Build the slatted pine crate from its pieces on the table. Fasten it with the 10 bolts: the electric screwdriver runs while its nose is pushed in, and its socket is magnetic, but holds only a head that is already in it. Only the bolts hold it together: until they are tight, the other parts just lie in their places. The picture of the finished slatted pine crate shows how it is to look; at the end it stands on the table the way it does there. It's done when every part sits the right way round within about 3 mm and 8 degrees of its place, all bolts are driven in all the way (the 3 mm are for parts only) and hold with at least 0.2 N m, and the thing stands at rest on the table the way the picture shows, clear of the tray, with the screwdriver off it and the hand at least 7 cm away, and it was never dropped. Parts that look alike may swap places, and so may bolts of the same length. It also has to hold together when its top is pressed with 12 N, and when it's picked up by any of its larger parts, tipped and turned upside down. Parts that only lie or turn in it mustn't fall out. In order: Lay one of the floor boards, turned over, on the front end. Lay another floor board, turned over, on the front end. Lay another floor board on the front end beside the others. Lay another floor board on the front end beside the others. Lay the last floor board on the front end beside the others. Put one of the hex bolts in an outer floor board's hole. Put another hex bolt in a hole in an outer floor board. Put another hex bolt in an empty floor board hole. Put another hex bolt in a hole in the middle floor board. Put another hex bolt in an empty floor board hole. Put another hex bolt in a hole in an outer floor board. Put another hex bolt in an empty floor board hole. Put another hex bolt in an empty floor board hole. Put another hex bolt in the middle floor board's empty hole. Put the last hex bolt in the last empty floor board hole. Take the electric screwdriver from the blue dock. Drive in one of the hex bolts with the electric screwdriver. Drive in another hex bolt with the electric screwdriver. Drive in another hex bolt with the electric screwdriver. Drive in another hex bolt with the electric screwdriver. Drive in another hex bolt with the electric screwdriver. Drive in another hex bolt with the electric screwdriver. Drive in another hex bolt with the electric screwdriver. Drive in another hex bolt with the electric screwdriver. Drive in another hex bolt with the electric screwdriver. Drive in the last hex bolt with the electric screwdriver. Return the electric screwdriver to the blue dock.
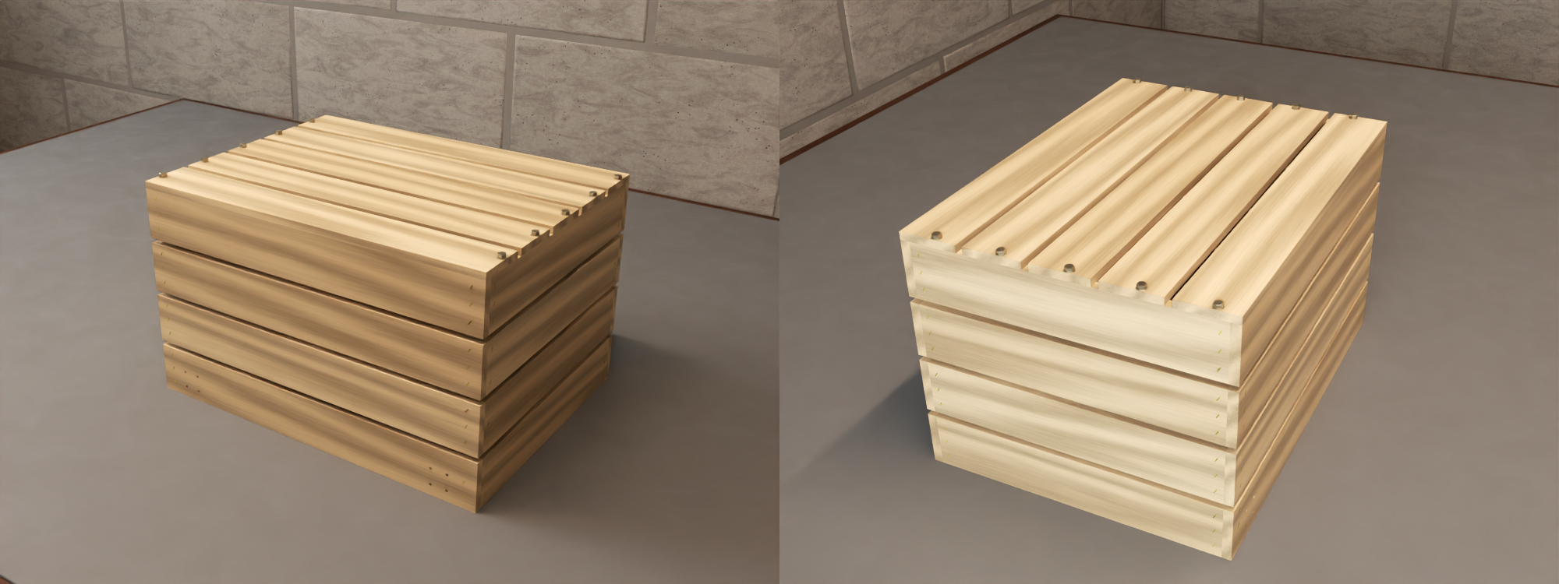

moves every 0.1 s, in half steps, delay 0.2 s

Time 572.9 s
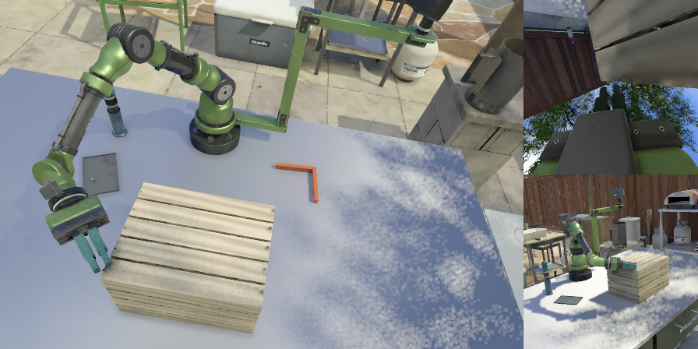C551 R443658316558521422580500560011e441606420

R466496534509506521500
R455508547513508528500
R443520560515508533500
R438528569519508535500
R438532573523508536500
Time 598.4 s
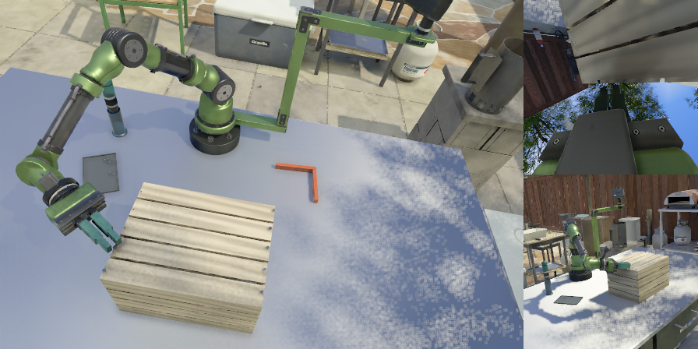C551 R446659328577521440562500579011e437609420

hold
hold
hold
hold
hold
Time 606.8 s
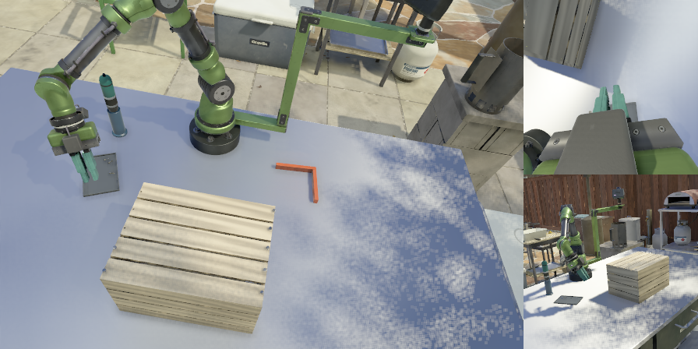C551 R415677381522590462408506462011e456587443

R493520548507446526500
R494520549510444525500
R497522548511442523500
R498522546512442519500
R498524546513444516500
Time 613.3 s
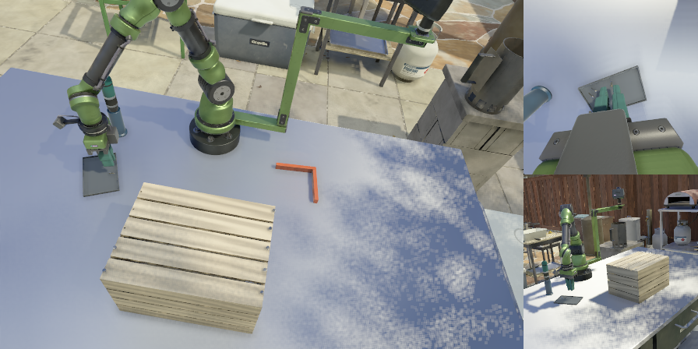C551 R413698412504600500512500401011e456586444

R476538495500506500500
R482534497
R489528500500502500500
R496522500500502500500
R498516499
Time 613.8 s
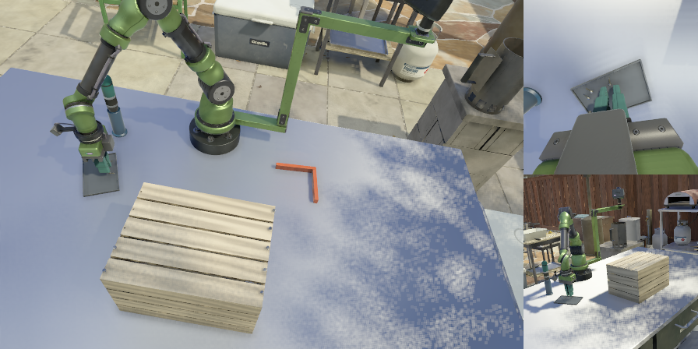C551 R408705411505600500508500400011e449590440

R500512500
R500510500
R500508500
hold
R500502500
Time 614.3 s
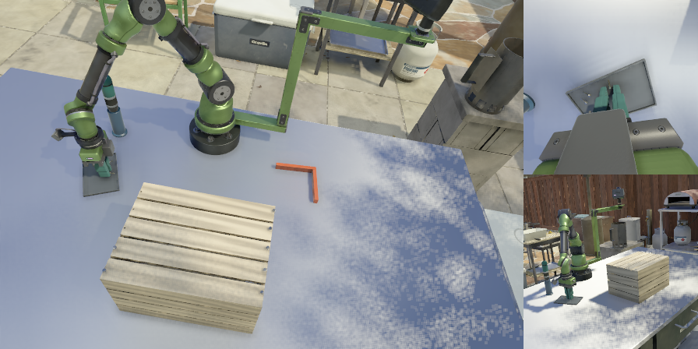C551 R408710411505600500507500400011e446593439

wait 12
R500502500500500500489
hold
hold
hold
hold
hold
hold
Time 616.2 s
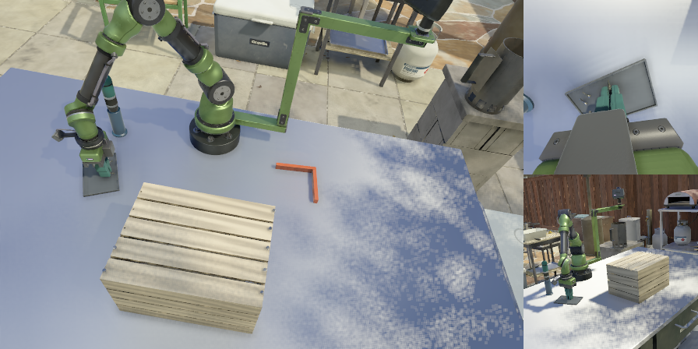C551 R408710411504600500507500400006e446593439

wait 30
R500496500
R502488501
R503476497498506499500
R503468493497512497500
R503462486496522492500
R506458479495530490500
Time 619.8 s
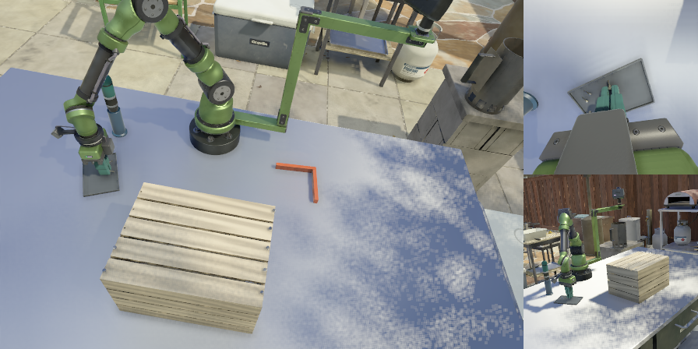C551 R408707411505600499504499400006e448591440

R510460474495540485500
R514462469494550481500
R515464465495554479500
R516466463496556477500
R518466464499556474500
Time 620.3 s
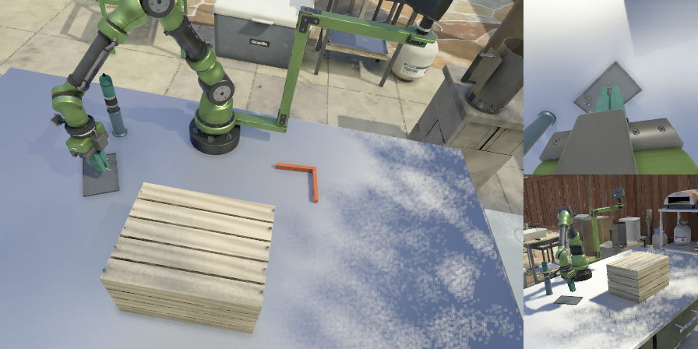C551 R411696404516598491468496405006e451589441

R520466465502554471500
R520466465505552470500
R519466467507552469500
R521466467511552466500
R523466466513550464500
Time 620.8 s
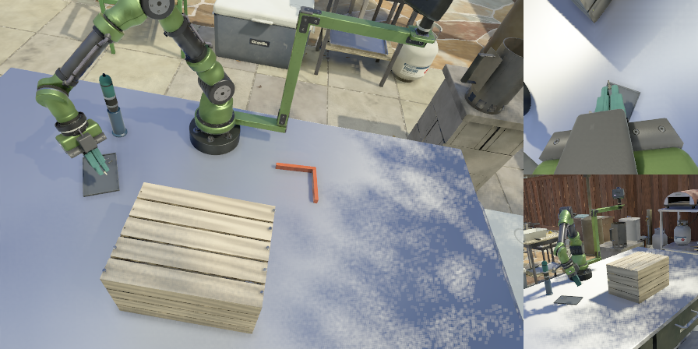C551 R416687394533592480427511433006e451589440

R523466466517548466500
R523468468520548465500
R525468469523546462500
R525468469525544462500
R526468469527542461500
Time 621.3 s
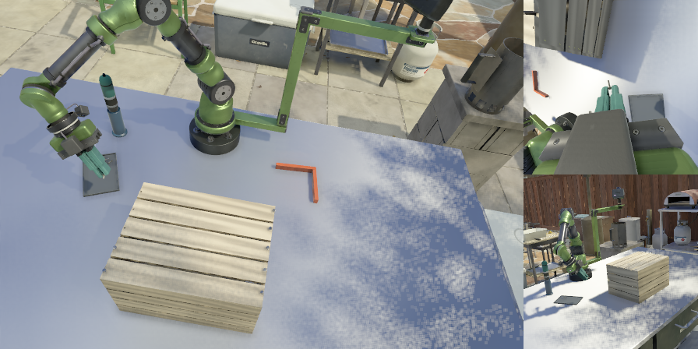C551 R422678386551582474414545476006e450591437

R526466469530540460500
R526466469534538461500
R528468470536536460500
R528468472538536461500
R529468473541534460500
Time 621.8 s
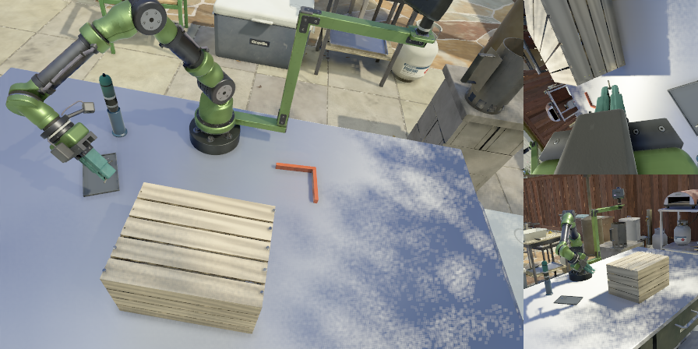C551 R429669377568569473435573523006e448594432

R529466473544530461500
R531466473547526460500
R531466473549524461500
R531468475551522461500
R533468476553520462500
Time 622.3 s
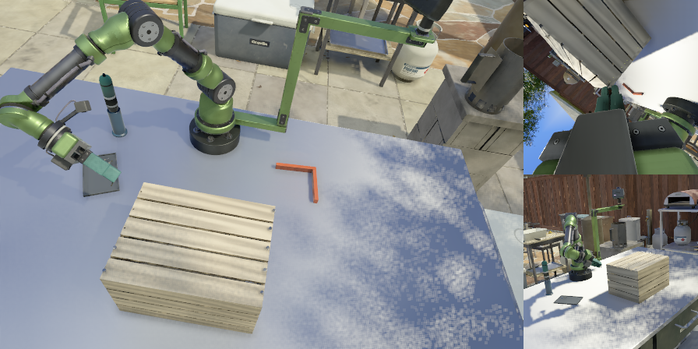C551 R437660370583551476476570567006e446598426

R533468476554518465500
R533470476556514465500
R532474478555512467500
R529486481547508471500e491514490
R523498485538506478500e484514498
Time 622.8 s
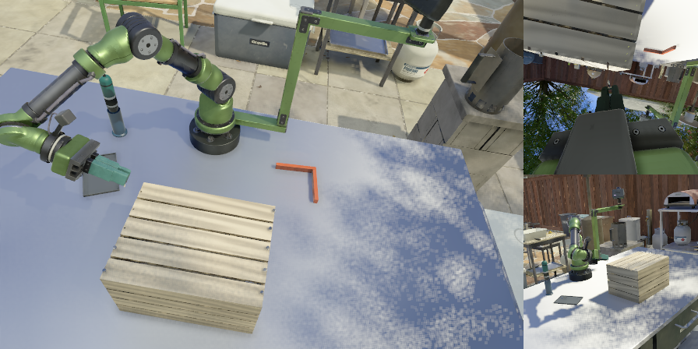C551 R445651363593532483507530595006e446602420

R514506490529504485500
R511512493519502490500
R506516496508502495500
R503514499
R500508500500500500500
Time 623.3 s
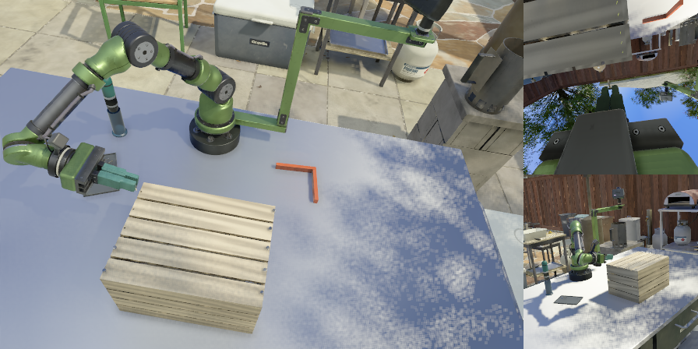C551 R450652360597521486514501599006e444605418

hold
hold
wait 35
R499504491
R498506482e489514494
R496508471
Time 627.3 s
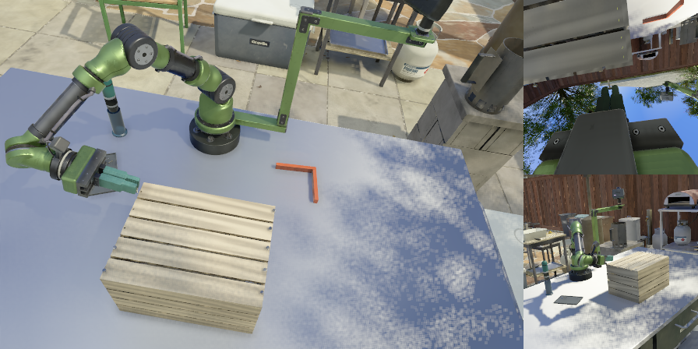C551 R450653360597521486514500599006e444606417

R494510466e483526487
R495512473
R496512483
R498510493
R499510497
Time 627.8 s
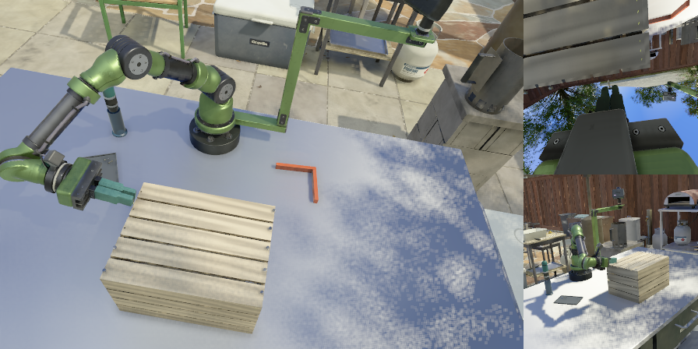C551 R449656353597521486514500599006e440612414

hold
R500504500
R501502498
hold
R502500501
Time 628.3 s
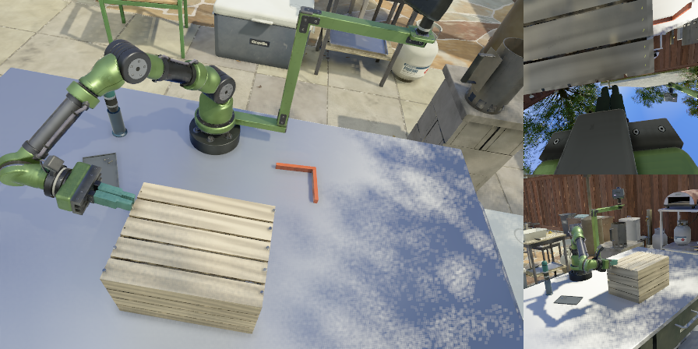C551 R449658352597521486514500599006e440613413

hold
R499500502
R497502503
R496502499
R500502496
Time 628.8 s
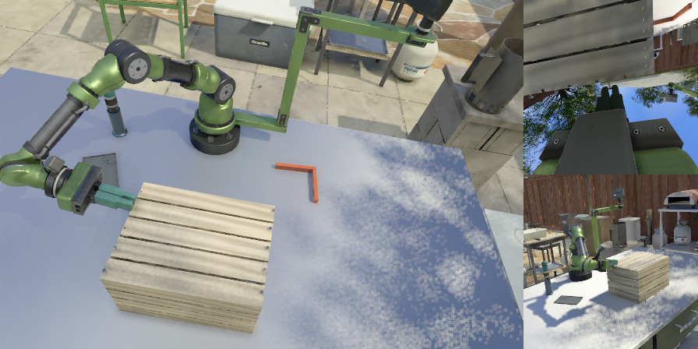C551 R449658352597521486514500599006e440613413

hold
R504500501
R501500503
R497500503
R497502501
